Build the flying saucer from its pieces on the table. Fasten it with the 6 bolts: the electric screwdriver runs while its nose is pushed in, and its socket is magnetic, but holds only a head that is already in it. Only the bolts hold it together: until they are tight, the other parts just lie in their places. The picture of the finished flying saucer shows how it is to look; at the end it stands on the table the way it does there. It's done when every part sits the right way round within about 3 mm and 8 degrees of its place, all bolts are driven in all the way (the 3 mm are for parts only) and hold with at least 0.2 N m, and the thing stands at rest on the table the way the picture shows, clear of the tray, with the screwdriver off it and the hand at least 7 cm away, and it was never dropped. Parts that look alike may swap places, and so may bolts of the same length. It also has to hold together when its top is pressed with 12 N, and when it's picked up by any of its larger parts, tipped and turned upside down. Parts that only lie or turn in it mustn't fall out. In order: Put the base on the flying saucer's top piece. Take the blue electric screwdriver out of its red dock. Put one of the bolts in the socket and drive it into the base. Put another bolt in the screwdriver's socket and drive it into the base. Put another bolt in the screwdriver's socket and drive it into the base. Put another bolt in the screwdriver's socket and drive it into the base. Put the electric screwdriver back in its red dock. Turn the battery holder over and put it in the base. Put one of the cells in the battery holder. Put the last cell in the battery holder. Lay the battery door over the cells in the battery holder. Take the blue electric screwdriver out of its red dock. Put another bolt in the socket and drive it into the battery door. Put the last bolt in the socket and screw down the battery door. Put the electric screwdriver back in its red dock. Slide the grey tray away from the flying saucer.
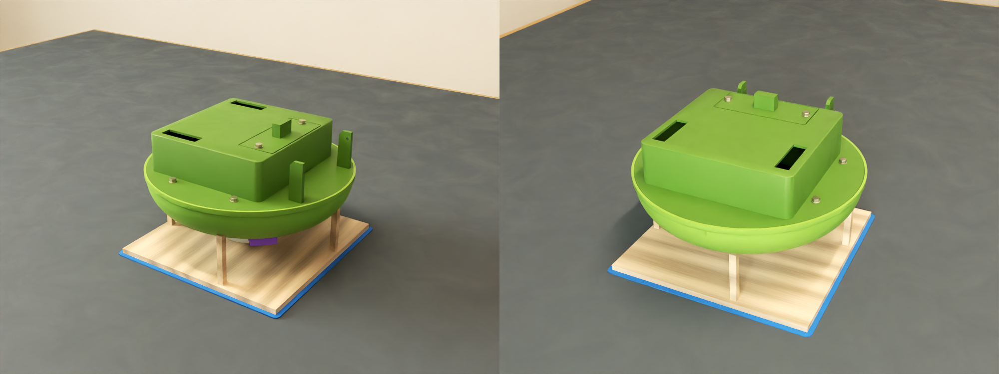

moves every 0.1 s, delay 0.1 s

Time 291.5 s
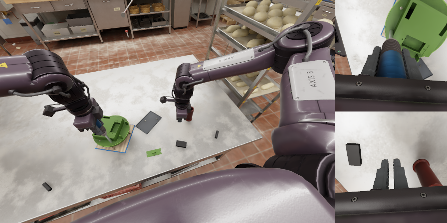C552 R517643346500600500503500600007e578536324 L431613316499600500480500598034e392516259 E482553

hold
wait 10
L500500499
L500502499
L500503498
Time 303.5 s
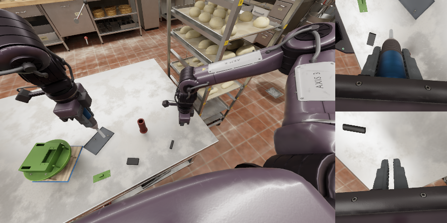C553 R519644340500600500503500600007e580536322 L430595314499600500480500598034e391508252 E482553

hold
hold
hold
hold
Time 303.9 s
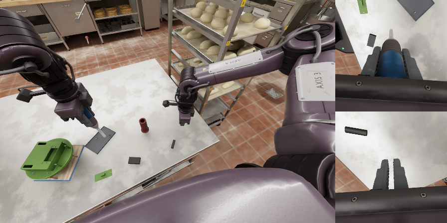C552 R521644340500600500503500600007e582536323 L431595315499600500480500598034e393508253 E482553

hold
hold
hold
hold
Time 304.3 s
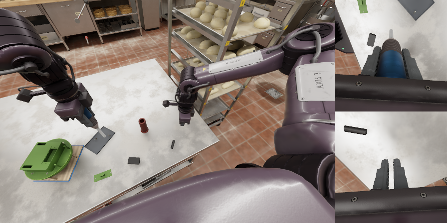C552 R521644340500600500503500600007e582536323 L431595315499600500480500598034e393508253 E482553

hold
hold
hold
hold
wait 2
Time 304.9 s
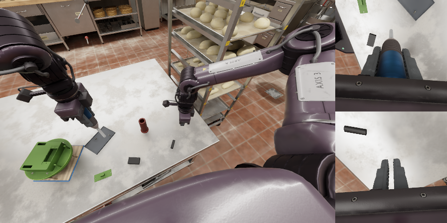C552 R521644340500600500503500600007e582536323 L431595315499600500480500598034e393508253 E482553

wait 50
R496500496
R490501493500500500540
R482503487500500500540
R474505481500500500540
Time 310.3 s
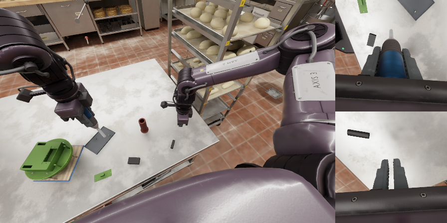C552 R517644338500600500503500600007e580536324 L431595315499600500480500598034e393508253 E482553

R466507476500500500540
R462507473500500500529
R460507472
R460507472
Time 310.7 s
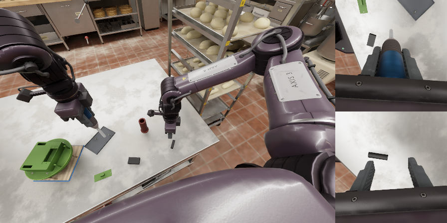C552 R502647328501600500503500600056e568539328 L431595315499600500480500598034e393508253 E482553

R460508472e456508504 L503498500
R460508472 L506497503
R460507473 L513495510
R461507472 L520493516
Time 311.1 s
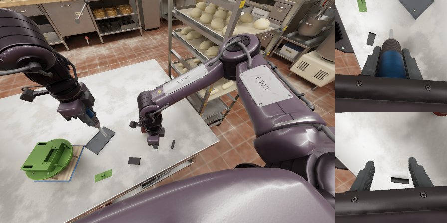C552 R484652316501600500503500600056e549544330 L433595316499600500480500598034e394508254 E482553

R461507473 L528492522
R462507474 L534493526
R465506476 L536498528
R471505479 L536504527e534504529
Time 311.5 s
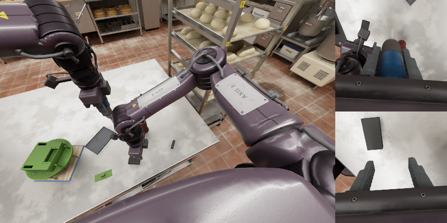C552 R467655305501600500503500600056e529550326 L445593327499600500480500598034e403507264 E482553

R479503484 L534512526
R487502489 L532518525
R494501495 L530520523
R499500498 L526518520
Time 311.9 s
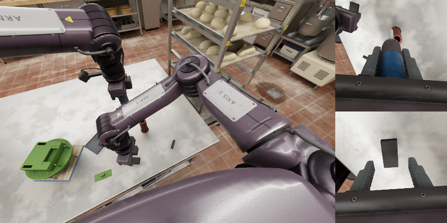C552 R458656299501600500503500600056e519552322 L459599338499600500480500598034e417510277 E482553

L518512514
L511507508
L505503502
hold
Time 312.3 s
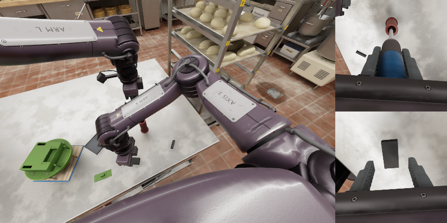C552 R458656298500600500503500600056e518553321 L466605344499600500480500598034e426515283 E482553

hold
L500498499
hold
hold
hold
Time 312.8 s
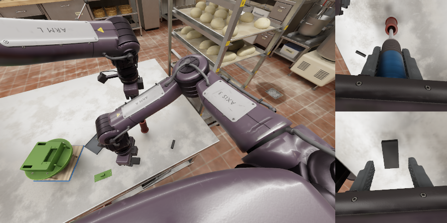C552 R458656298500600500503500600056e518553322 L466605344499600500480500598034e426515284 E482553

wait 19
L501500499
L501506499
L502515499
L502528499e503514508
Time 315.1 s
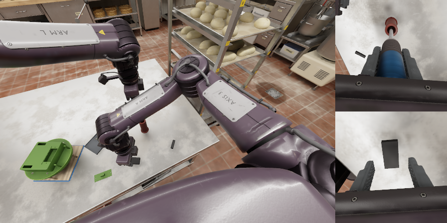C552 R458656298500600500503500600056e518553322 L466607344499600500480499598034e426516284 E482553

L502536500
L502539500
L501536500
L500526499
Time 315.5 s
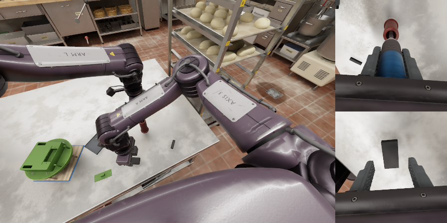C552 R458656298500600500503500600056e518553321 L467624345499600500480500598034e427523288 E482553

L500514499
L501505498
hold
hold
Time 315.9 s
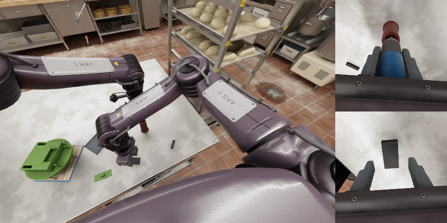C552 R458656298500600500503500600056e518553321 L467630345499600500480499598034e427529290 E482553

hold
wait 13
L500500499
L500502498
L500505498
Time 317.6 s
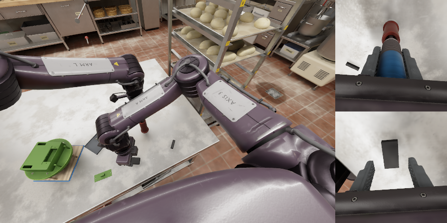C552 R458656298500600500503500600056e518553322 L467631345499600500480499598034e427529290 E482553

L500506498
L500505499
L501503499
hold
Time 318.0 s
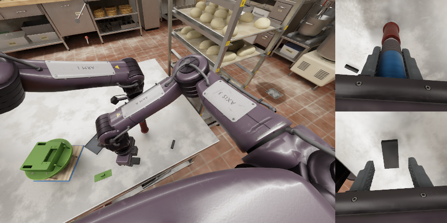C552 R458656298500600500503500600056e518553321 L467634345499600500480500598034e427530290 E482553

hold
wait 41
E512501
E538503
E569505
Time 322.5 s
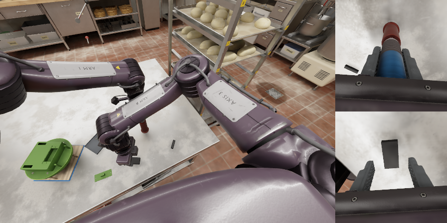C553 R458656299500600500504500600056e519553321 L468634345499600500481499598034e428531291 E482553

E590506
E592507
L500498499 E572505
hold
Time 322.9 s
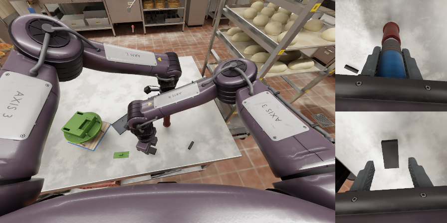C554 R482656310500600500537500593056e547552311 L506633350499600501514499599034e450530312 E502554

hold
hold
hold
hold
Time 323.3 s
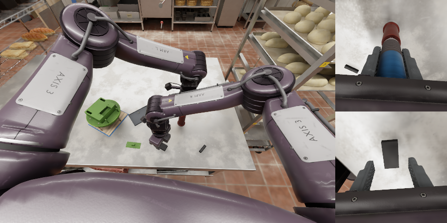C554 R493656312500600500550500587056e557552303 L523633348499600501529500596034e462530319 E510555

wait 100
R500501499 L500499499500500500528
R500504499
R500508498500500500490
R500513498
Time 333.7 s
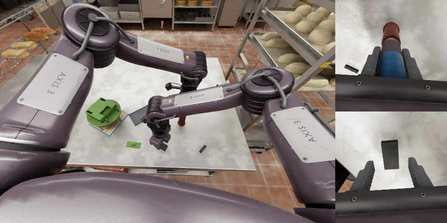C554 R493658312500600500550500587056e557553303 L523633348499600501529500596043e462530319 E510555

R501516498500501500500
R501516498 L500500498
R500514498
R500511499
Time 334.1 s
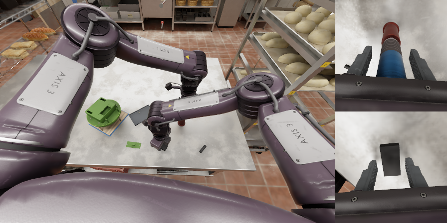C554 R493664311500600499551500586046e556557303 L523633348499600501529500596062e462530319 E510555

R500507500
R500504499
R500502498501500500460 L500496499
R500501499501500500460 L500490499
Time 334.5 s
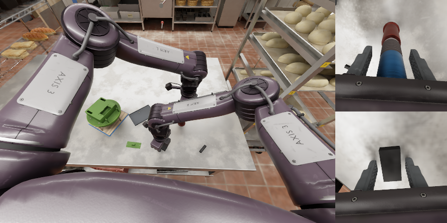C554 R493668311500600500550500586046e555559303 L523633348499600501529500596062e462530319 E510555

R500500499500500500460 L499481499e500488496
Re499497500 L499468498
R500498499500500500460 L499460499
R500499499500500500469 L499458499
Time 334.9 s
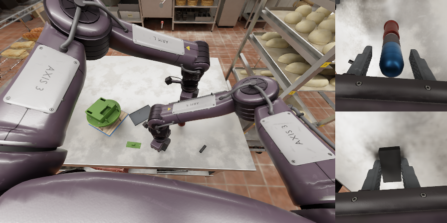C554 R493668311500600500550500586031e555559303 L523623348500600501529499596062e461525317 E510555

L500464499
L501474499
L500486499
L500494499
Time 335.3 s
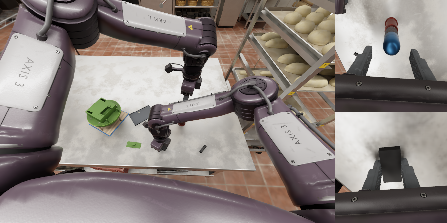C554 R493668311500600500550500586030e555559303 L522610348499600501528499596062e459517315 E510555

L500498498
hold
hold
hold
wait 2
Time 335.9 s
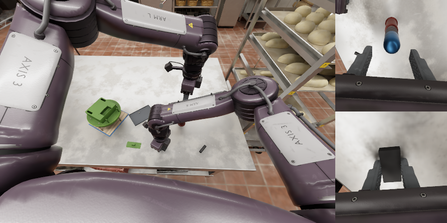C554 R493668311500600500551500586030e555559303 L522609348499600501529500596062e459516315 E510555

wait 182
R500497499 L497499500500502498500
R501494499500500501500 L492498501500505495510
R503488498501499505500 L483495504499510489500
R505479495502497511500 L474493506499516482500
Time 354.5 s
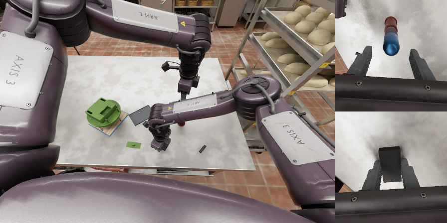C554 R493666311499600500550501586030e555558303 L520608349505600500534498594062e455516315 E510555

R509470493504495519500e561480494 L467492507500520477500
R513464490506494526500 L463491508502523474500
R514460488507494531500 L462491507504523472500
R512457490508493533500 L462491506507522471500
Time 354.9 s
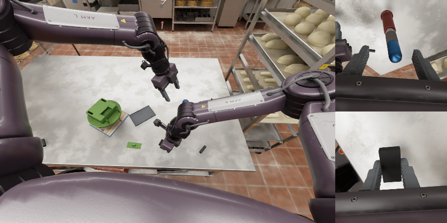C554 R498654308467594506542509590030e581552299 L505606353539592494558480579072e423520313 E510555

R505454496510493533500 L462490502509522470500
R495453504510494532500 L462490494512521468500
R486452513510495530500 L463491485515519467500e451539461
R479451521511496529500e514511483 L466492473517516467500
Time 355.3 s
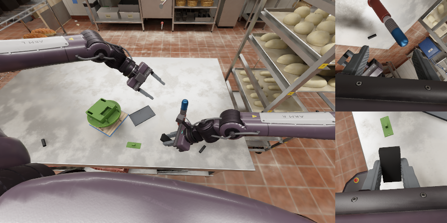C554 R497633308427567513528512595030e611553280 L488602352575566488561440552072e394532301 E510555

R475451524511497528500 L469492466518514466500e464538454
R474451525511497528500 L470491463519512466500
R476453523510497527500 L473493463519508468500
R480456520510498524500 L481493467517505472500
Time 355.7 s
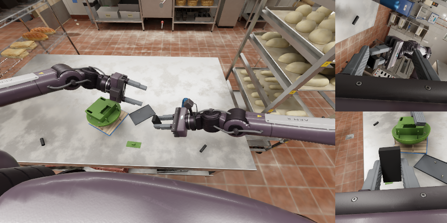C554 R487609319406529517519506598030e616557275 L475597338595525484528406520072e378546280 E510555

R484464516508500520500e488516509 L491495473514503479500
R489475511506500514500 L502496481509502487500
R494485506504500508500 L509498488504501493500
R498494502501500504500 L510499493
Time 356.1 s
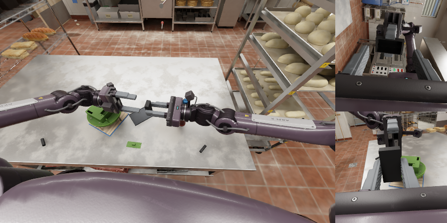C554 R480597326402502517517500598030e612564279 L472596328598501483501400501072e375551271 E510555

L507499496
L504498498
hold
hold
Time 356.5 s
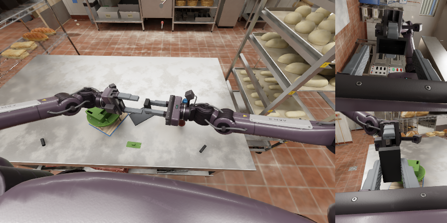C554 R480596326402500517517500598030e611566279 L474596327598500483500400501072e375551271 E510555

hold
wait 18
L502499498500500499496
L505499498
L509499497
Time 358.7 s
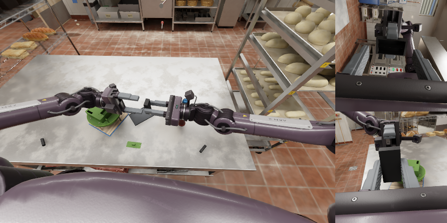C554 R480596326402500517517500598030e611566279 L474595327598499483499400501072e375551272 E510555

L513499496500500500506
L513499496
L509499497
L505499498
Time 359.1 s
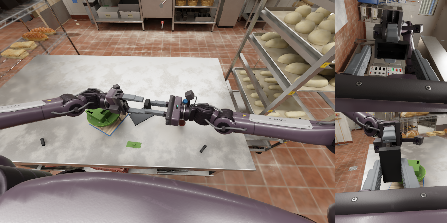C554 R480596326402500517517500598030e611566279 L479595326598499482499400502068e376551274 E510555

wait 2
L501499499501500500460
L501499499501500500460
L501499499500500500460
hold
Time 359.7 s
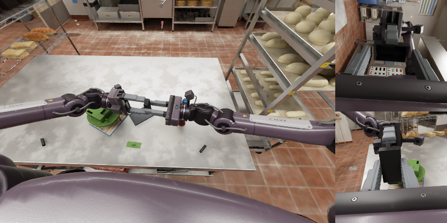C554 R480596326402500517517500598030e611566279 L480595326598499483499400501068e376551275 E510555

hold
L500500498500500500460
L500499498500500500490
L501499498500500501490
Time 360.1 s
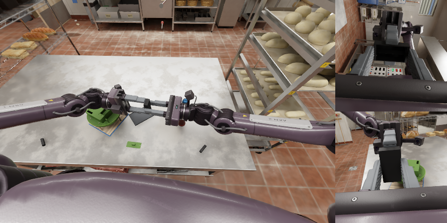C554 R480596326402500517517500598030e611566279 L480595326598499483499400501057e376552275 E510555

L501499499500500501490
L501500499500500500500
hold
hold
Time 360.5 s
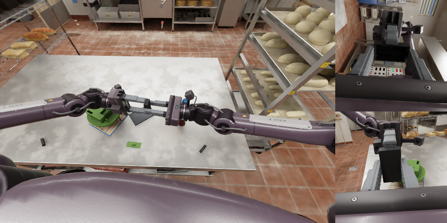C554 R480596326402500517517500598030e611566279 L480595326598499483499400501057e376552275 E510555

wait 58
R501499499500500500516
hold
hold
hold
hold
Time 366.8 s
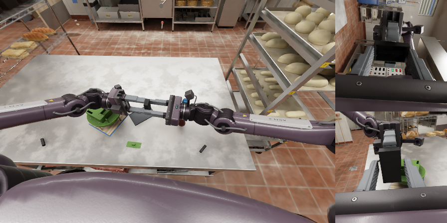C554 R480596326402500517517500598046e611565279 L480596326598499483499400501057e376552275 E510555

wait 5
R501499498
hold
hold
R504499498 L498499498
R508499498 L495499499
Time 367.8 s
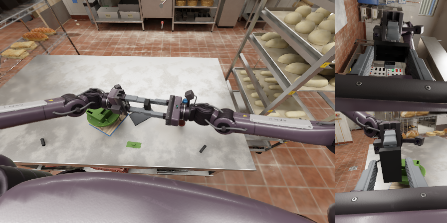C554 R480596326402500517517500598046e611565279 L480596326598499483499400501057e376552275 E510555

R515500496 L490501502499500504500
R523501494499500499474 L484505504496499509500
R531503493495500496500 L477511507493498517500
R537505492491501493500 L471516510490497524500
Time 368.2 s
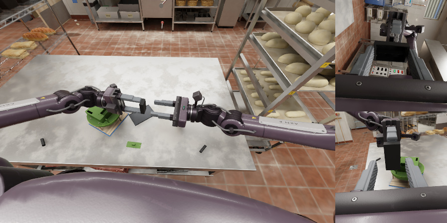C554 R488596324402502517517502598046e615564274 L474598328598508484509401506057e375551271 E510555

R543508490487501490500 L467520513487494531500
R548510489484502487500 L464523516485490536500
R550512488482503485500 L461525516485487537500
R550513487480504484500 L460525516487485537500
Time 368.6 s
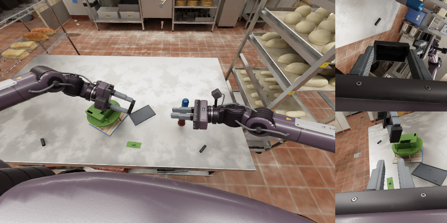C554 R507600321404522518523519596020e625556260 L458607335586549489550418529057e374550269 E510555

R551513487480505484500e511481467 L459524516489482537500
R552513488481506483500 L457523517491479537500
R552513488482507483500 L457522518494476536500
R551513488482509483500 L457522518498475535500
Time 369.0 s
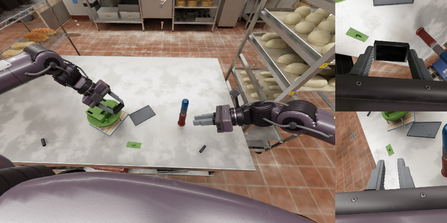C554 R529607315415549516538539584020e630548244 L440618342550587498571460558057e375547274 E510555

R552512488483510483500 L457521518501475533500
R553512488484511483500 L459520517503475531500
R554512488484512482500 L466518514505479525500
R554512488485513482500 L476516510506485518500
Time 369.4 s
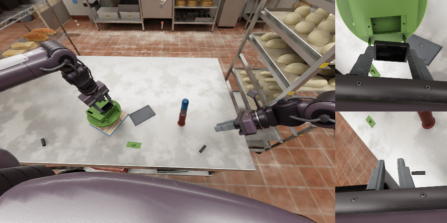C554 R552612310432572513561546565020e632547234 L421627350503599510557490582057e379544282 E510555

R554512488487513482500 L486513505504491511500
R554511488487514482500 L494508502502496505500
R554510488488515481500 L498504500
R554510488490515481500
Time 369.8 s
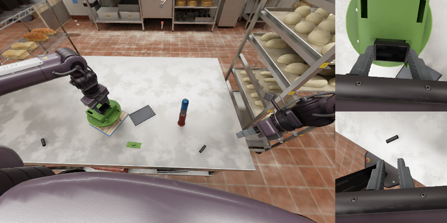C554 R576617305456589508583538541020e632547229 L416632352488598514548493587057e381544287 E510555

R555509488491516481500 L500500499500499500500
R555508488492516481500
R548507490494514483500e500493502
R538506492496512486500e499488503 Le502499502
